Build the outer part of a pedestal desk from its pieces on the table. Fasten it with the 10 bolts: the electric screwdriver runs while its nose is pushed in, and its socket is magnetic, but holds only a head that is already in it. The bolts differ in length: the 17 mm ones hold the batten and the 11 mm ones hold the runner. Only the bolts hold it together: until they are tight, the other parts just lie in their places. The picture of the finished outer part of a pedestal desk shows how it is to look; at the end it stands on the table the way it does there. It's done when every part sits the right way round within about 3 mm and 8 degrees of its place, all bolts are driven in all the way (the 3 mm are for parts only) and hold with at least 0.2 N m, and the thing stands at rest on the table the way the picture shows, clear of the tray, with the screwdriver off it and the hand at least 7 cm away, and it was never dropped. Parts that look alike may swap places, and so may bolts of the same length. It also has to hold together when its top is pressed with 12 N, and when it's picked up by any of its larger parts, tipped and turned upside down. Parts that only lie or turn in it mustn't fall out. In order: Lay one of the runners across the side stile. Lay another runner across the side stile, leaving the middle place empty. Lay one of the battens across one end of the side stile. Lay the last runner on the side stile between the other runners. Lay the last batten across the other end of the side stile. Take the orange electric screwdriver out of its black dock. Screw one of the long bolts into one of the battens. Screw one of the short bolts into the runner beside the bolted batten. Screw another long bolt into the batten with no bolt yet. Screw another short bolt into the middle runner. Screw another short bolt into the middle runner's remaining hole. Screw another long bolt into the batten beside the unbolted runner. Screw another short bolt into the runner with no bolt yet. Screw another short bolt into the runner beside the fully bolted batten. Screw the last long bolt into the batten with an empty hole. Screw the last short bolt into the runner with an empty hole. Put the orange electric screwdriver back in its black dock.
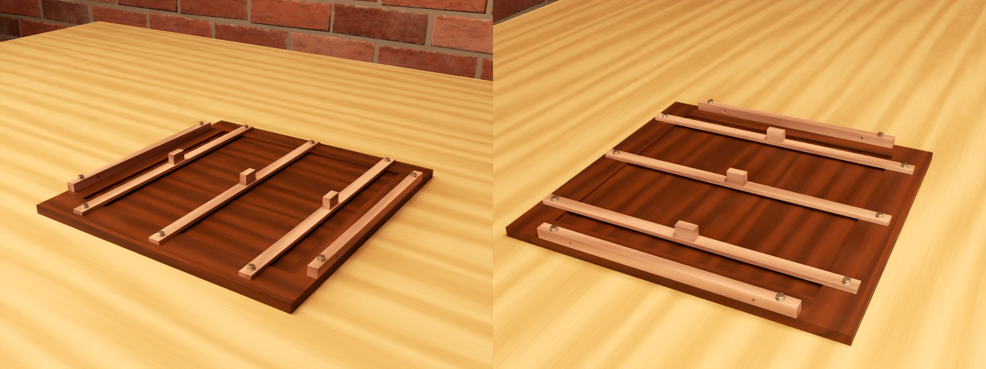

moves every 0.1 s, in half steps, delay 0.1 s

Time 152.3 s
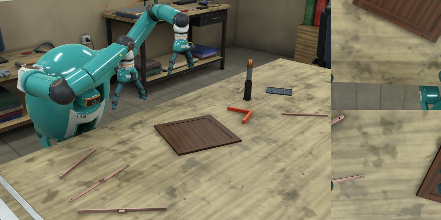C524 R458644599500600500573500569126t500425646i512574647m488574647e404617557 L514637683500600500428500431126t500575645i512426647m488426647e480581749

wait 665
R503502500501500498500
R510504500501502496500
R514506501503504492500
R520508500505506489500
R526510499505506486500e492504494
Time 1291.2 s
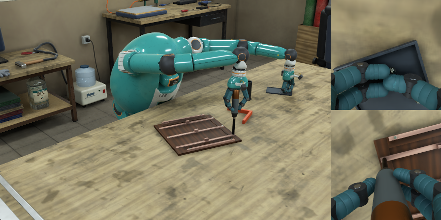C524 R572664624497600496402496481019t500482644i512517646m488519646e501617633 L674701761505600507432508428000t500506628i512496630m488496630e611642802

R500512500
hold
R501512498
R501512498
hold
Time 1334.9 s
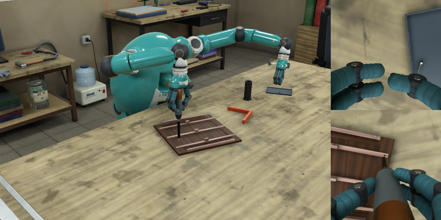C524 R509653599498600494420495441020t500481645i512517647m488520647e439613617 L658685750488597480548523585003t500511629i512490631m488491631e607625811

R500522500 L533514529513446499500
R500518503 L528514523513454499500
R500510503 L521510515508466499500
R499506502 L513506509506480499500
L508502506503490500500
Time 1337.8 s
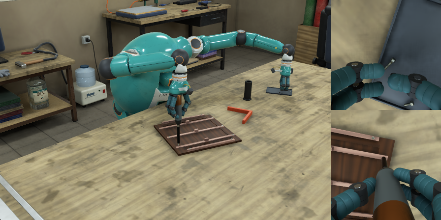C524 R509659598498600494420495441020t500481645i512517647m488520647e438615616 L667697757496599488506513599003t500511629i512490631m488491631e609630808

Rm500483494 L500514500
L500510500
L500508500
L500506500
L499506502
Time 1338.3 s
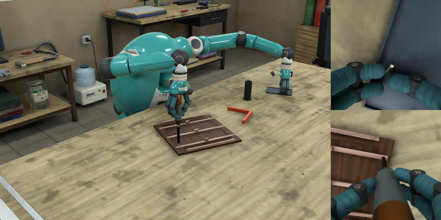C524 R509659598498600494420495441020t500481645i512517647m488520647e438615616 L667701757496599488507513599003t500511629i512491630m488491631e609632808

hold
hold
hold
Li500498502
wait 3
Li500498503
Lt500501501
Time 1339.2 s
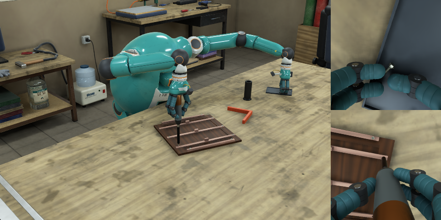C524 R509659598498600494420495441020t500481645i512517647m488520647e438615616 L667701757496599487507513599002t500511629i512491630m488491631e609632808

hold
Li500497503
L497506500
L496508502
Lt500500501
Lt500495500i500504501m500505500
hold
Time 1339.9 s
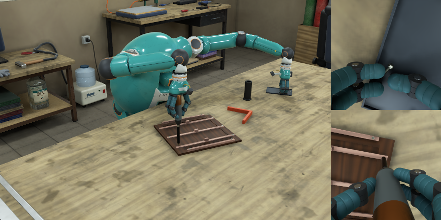C524 R509659598498600494420495441020t500481645i512517647m488520647e438615616 L666701757496599487507513599002t500511630i512491630m488491631e609631808

Lt500495500i500505500
Lt500499499i500501500m500501499
L500508500t500497498i500502499m500503498
Lt500498499m500502499
Lm500502499
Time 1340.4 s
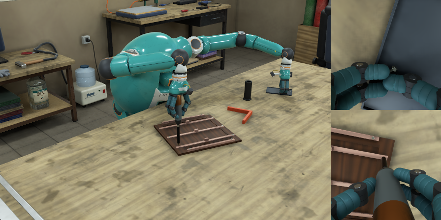C524 R509659599498600494420495441020t500481645i512517647m488520647e438615616 L666701757496599487507513599000t500505628i512496629m488495630e609631808

hold
hold
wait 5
Ri500487495
hold
hold
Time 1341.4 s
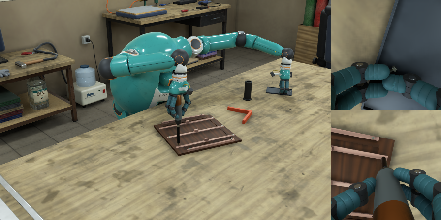C524 R509659598498600494420495441020t500481645i512517647m488520647e438615616 L666701757496599487507513599000t500505628i512496629m488496630e609631808

hold
hold
hold
hold
hold
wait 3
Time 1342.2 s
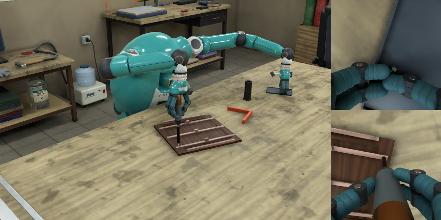C524 R509659598498600494420495441020t500481645i512517647m488520647e438615616 L666701757496599487507513599000t500505628i512496629m488496630e609631808

hold
hold
hold
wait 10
Rm500483493
hold
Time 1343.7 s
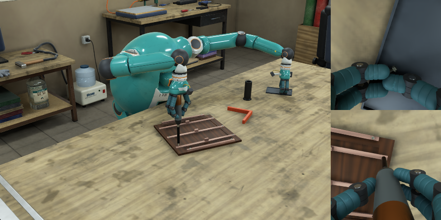C524 R509659598498600494420495441020t500481645i512517647m488520647e438615616 L666701757496599487507513599000t500505628i512496629m488496630e609631808

hold
hold
Rt500517493
hold
hold
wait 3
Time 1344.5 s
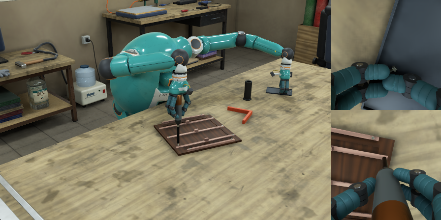C524 R509659598498600494420495441020t500481645i512517646m488519647e438615616 L666701757496599487507513599000t500505628i512496629m488496630e609631808

hold
hold
hold
hold
hold
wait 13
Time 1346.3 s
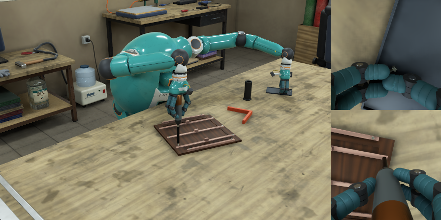C524 R509659598498600494420495441020t500481645i512517646m488519647e438615616 L666701757496599487507513599000t500505628i512496629m488496630e609631808

hold
Ri500488496
hold
hold
hold
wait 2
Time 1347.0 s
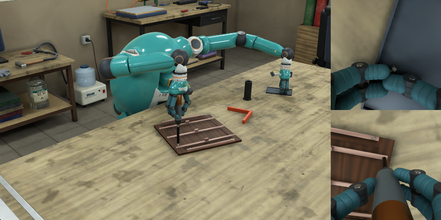C524 R509659598498600494420495441020t500481645i512517647m488519647e438615616 L666701757496599487507513599000t500505628i512496629m488496630e609631808

hold
hold
hold
hold
hold
Rm500484494
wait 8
